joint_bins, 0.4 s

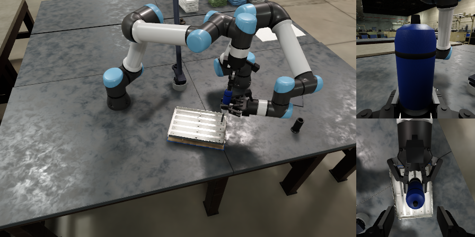R joints 41 26 51 76 91 -19, 479 111 394, -1 -3 -100, 87 -50 1, 62. L joints -3 22 95 37 34 9, 477 107 259, -49 -86 -10, -87 50 0, 37. Camera 1227 -321 1076, -65 16 -74, 24 97 0

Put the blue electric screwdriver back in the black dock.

123 119 141 131 128 123 185 121 128 128 126 135 126 82
